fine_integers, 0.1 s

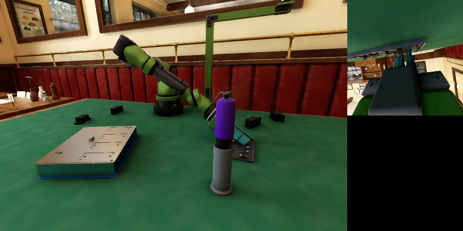R 268 409 23, 11 82 -56, -99 14 0, 11. Camera 831 410 283, -86 -40 -31, -40 91 -4
26818,40945,2282,-14989,17182,7976,1085

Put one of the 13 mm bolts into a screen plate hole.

26827,40948,2395,-14986,17183,7965,39
